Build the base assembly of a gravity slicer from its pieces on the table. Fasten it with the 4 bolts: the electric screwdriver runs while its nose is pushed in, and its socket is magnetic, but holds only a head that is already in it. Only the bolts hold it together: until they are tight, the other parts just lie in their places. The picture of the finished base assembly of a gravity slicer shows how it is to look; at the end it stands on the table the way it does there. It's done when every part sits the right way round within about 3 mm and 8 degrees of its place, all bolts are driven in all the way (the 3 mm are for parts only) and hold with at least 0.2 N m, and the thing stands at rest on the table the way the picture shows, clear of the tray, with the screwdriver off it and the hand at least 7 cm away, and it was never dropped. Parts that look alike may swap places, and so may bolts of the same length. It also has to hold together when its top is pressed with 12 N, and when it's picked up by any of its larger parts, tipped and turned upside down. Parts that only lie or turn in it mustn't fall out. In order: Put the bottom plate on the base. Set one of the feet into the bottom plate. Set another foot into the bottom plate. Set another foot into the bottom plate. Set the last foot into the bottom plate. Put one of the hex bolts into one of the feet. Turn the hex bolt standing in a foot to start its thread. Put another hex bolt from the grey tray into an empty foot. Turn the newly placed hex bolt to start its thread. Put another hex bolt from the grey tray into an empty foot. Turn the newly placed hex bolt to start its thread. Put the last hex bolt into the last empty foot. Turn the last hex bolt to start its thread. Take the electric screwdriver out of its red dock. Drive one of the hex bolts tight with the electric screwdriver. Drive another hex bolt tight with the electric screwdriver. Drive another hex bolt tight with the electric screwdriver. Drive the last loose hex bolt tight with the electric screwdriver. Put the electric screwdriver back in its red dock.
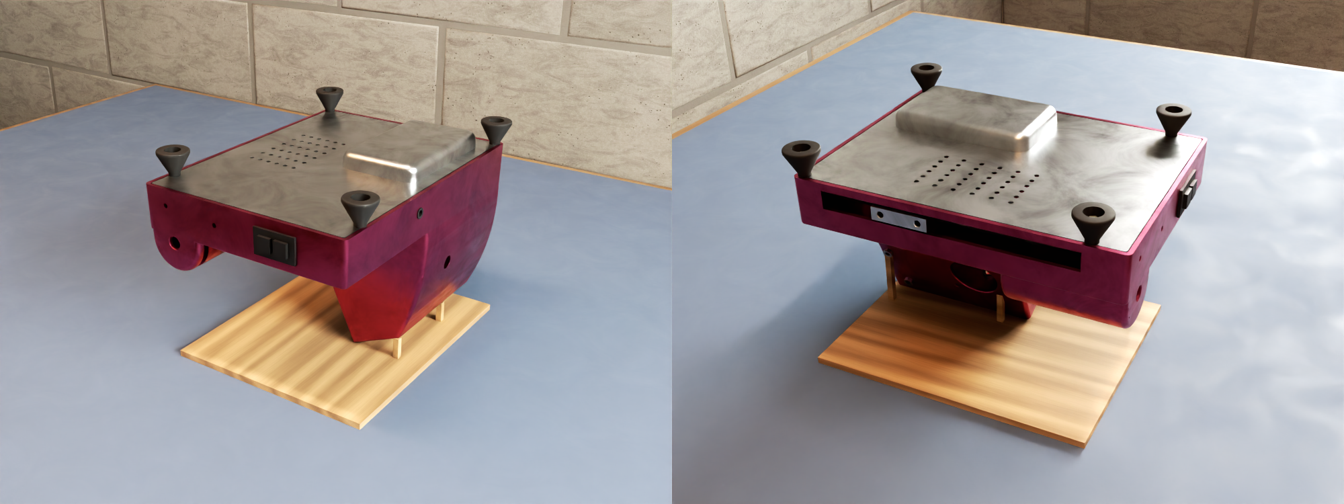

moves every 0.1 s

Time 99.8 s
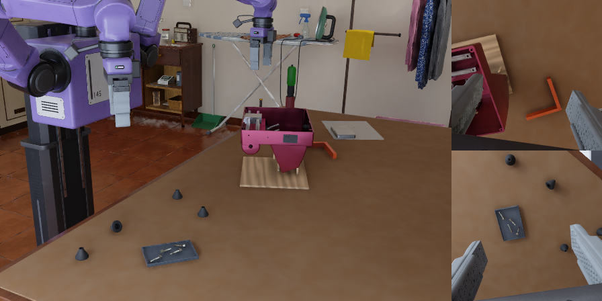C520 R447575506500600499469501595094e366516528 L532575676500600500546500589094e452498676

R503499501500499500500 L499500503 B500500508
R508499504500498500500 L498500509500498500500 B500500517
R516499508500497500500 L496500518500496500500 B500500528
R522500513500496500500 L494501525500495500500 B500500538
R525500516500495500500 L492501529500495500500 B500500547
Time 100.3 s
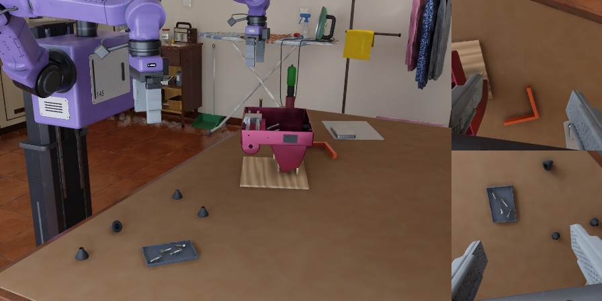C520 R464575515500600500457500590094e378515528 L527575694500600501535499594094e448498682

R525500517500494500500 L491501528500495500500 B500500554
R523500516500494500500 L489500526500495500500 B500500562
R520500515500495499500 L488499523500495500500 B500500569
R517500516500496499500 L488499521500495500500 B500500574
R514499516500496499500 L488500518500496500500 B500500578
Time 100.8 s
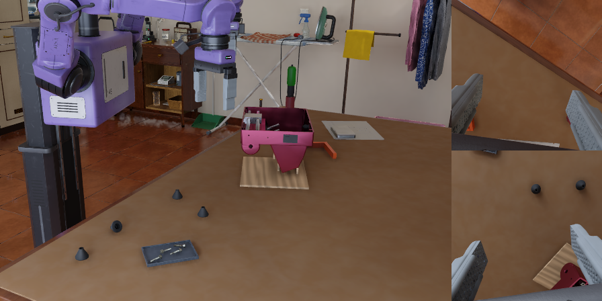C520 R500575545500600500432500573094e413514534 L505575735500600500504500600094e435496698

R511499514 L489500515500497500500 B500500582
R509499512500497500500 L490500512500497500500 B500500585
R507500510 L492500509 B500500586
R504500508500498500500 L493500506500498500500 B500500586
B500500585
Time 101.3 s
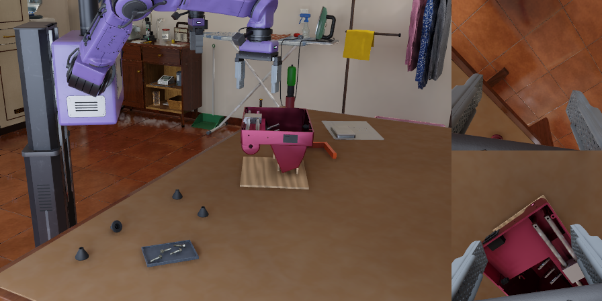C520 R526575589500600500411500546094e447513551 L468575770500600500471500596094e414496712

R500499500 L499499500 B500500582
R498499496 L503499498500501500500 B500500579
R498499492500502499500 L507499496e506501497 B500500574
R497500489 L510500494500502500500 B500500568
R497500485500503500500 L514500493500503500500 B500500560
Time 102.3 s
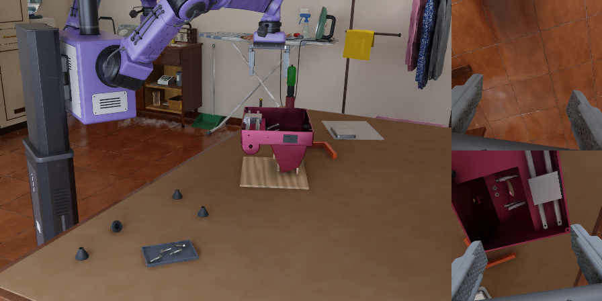C520 R536575637501600500401501515094e478514577 L423575790500600500442500581094e388497718

R499500470500506500500 L529500491500506500500 B501500506
R498500470500506501500 L528500491500506500500 B509500501
R498501475500505501500 L524500493501505500500 B523500499
R501501484 L519501497 B538500499
R504503494 L514503501 B550500499
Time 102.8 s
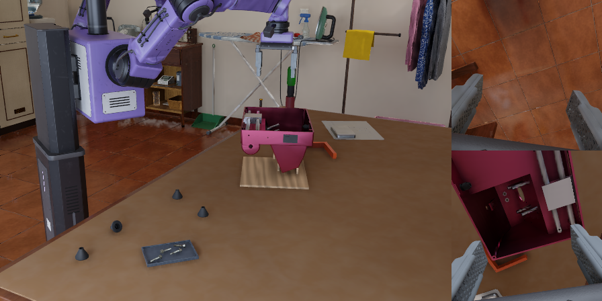C520 R544575633501600501402501521094e482516574 L440574792500600501447499585094e398498722

B558500499
R501501500 L503501501499501500500 B561500499
B560500499
B554500499
L498499499500500500500 B544500500
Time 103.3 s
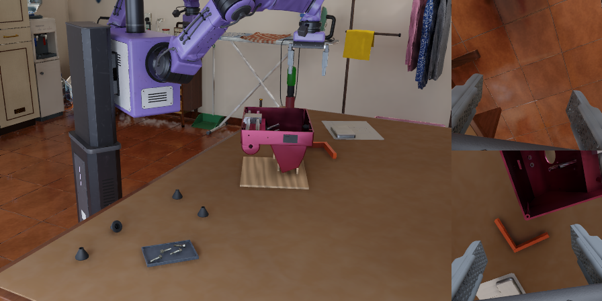C520 R570575649500600500402500521094e507516589 L468575808500600500448500585094e423498738

R499499500 B531500500
B516500500
R496497497 L497498498 B504500496
R495497492500501499500 L501498496 B499500489
R496498486500503499500e501513484 L509498494500502500500 B499500479
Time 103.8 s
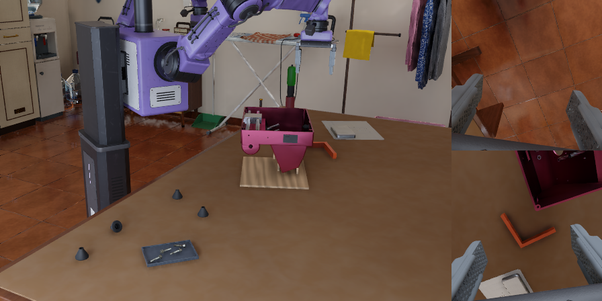C520 R573575648501600500403501524094e512516592 L475575810500600500449500586094e431498743

R498501479500504500500e507531470 L520500492500504500500 B500500469
R499503474500505501500e510546461 L527501490500505500500 B500500459
R496502471500506500500e509551462 L529500487500506500500 B500500450
R493500470500506500500e506550467 L526499486501506500500 B500500442
R490499473500505500500e503545473 L522499486501505500500 B500500435
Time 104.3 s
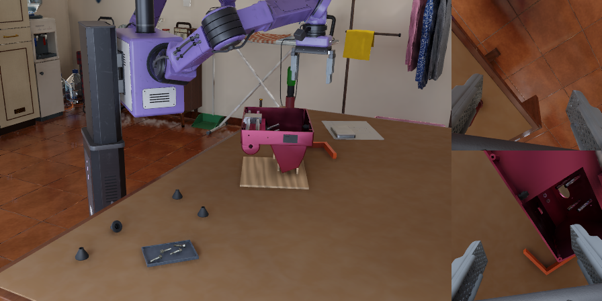C520 R565575613501600500412501547094e501532566 L508575794500600500472499596094e446500740

R490499476500505500500e500539479 L520500487500505500500 B500500429
R491500490505504500500 L518501487500504500500 B500500424
R492494503506501499500 L515500487500504499500 B500500420
R494489513506498498500 L511500488500503499500 B500500417
R494486515504497498500 L508499490 B500500414
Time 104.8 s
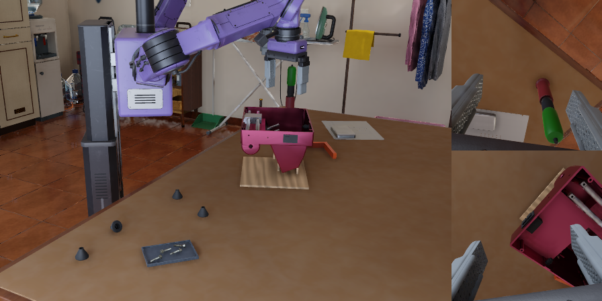C520 R540573575504600506430499571094e468543543 L544575759500600501505499600094e467501729

R496489513503497498500 L506500493500502500500 B500500414
R498492509 L504500495 B500500414
R500497503 B500500416
R500501499 L499499500 B500500419
R500504495499501501500 L497499504500499500500 B500500423
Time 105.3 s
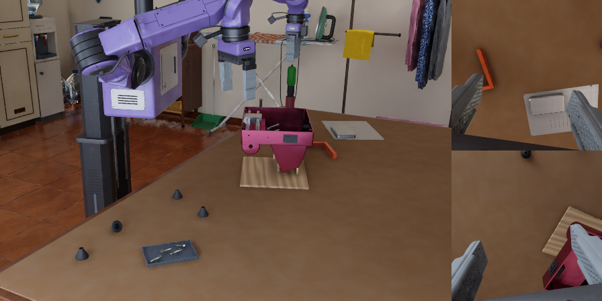C520 R507571548507600506452498588094e428543536 L566575717500600501536499593094e484501713

R499508491498503503500 L496499509500498500500 B500500428
R498512487498504504500 L496500513 B500500434
R497513485496504506500 L496500516499497500500 B500500442
R502508490495500506500e506487504 L496501519499496500500 B500500450
R510503498496497504500e510473509 L496500522500496500500 B500500458
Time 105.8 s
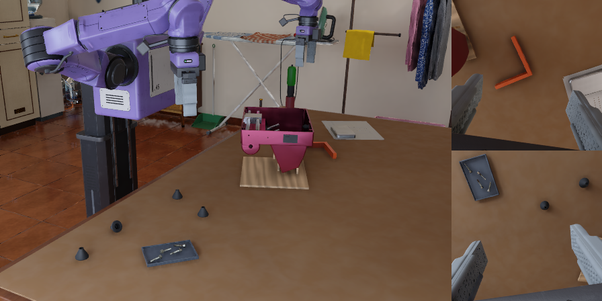C520 R478575528501600501475499597094e399542538 L572575691500600500551500586094e492500700

R519500506498495502500e514464513 L496501525500495500500 B500500467
R524499510499495500500e517458517 L496500527500495500500 B500500477
R527499511499494500500e521456519 L496500529500494500500 B500500488
R528499512499494499500e524459520 L495500530500495500500
R526499511500494499500e524466518 L496500528500495500500
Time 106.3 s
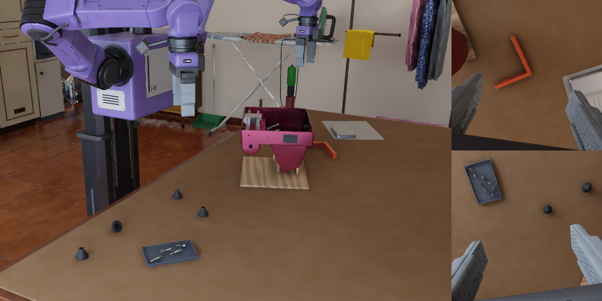C520 R480575528500600500473500596094e397526547 L572575694500600500550500587094e492499699

R521499509500496499500 L496500522500496500500
R513499506e513483511 L497500514
R507501503e509482514 L498500507
hold
hold
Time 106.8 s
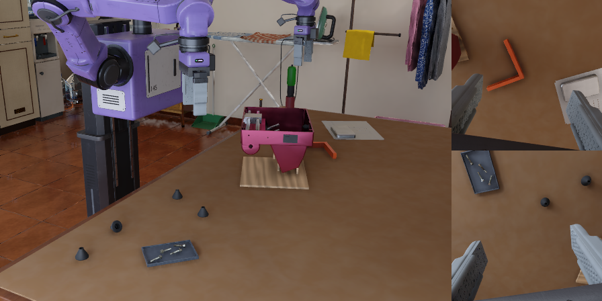C520 R485575530500600500470500595094e404517553 L571575699500600500547500588094e491498701

R500499501500499500500
hold
hold
R500500500500500500500
R500500500
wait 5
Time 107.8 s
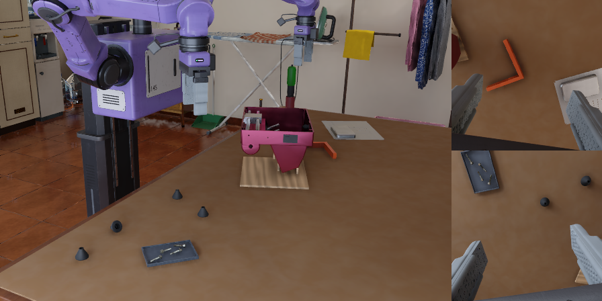C520 R485575530500600500469500595094e404516553 L571575699500600500547500588094e491498701

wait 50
R500505500 L500505500e500505500
R500513500e500513500 L500513500e500513500
R500521500e500521500 L500521500e500522500
R500524500e500524500 L500524500e500525500
R500520500 L500520500e500521500
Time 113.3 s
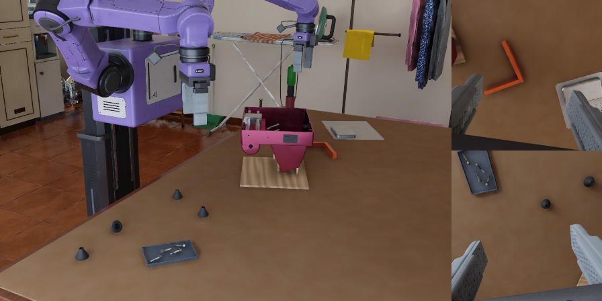C520 R485582530500600500469500595094e404522553 L571582699500600500547500588094e491504701

hold
hold
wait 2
L500501500
hold
hold
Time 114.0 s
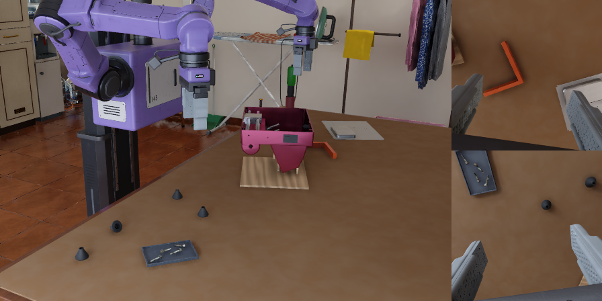C520 R485584530500600500469500595094e404525553 L571583699500600500547500588094e491507701

hold
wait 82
R498500500 L500500499 B500500494
R492500497500501500500 L502500491500502500500 B500500480
R479500491500504500500e476531479 L504500477500504500500 B500500460
R465500485500507500500 L505499462500507500500 B500500445
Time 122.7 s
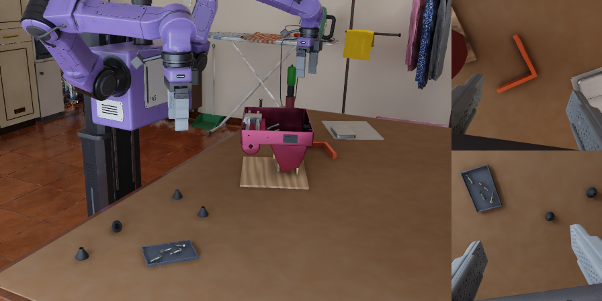C520 R471583526500600499479501598094e395527553 L574584685500600500556500583094e493507697

R458501484500508499500 L502499455500508500500 B500500439
R464502487500507500500e471560476 L499499463500507500500 B500500443
R483500496 L499500484500503500500 B500500455
R508499504500499501500e507490502 L502501510500499500500 B500500473
R531498508500495501500e525459510 L505501532499495500500
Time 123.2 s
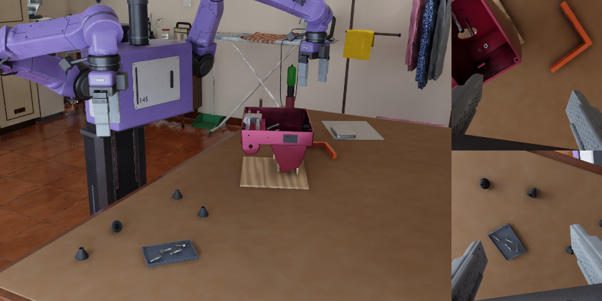C520 R439584518501600500500500600094e364546553 L573583652500600501572499569094e498509680

R542499508500492501500e536448514 L506501543499492500500
R539499506499493500500e537454514 L504501540499492500500
R527500504499495500500e528467513 L501500527
R514500502e522467520 L499499514
L499499505501499500500
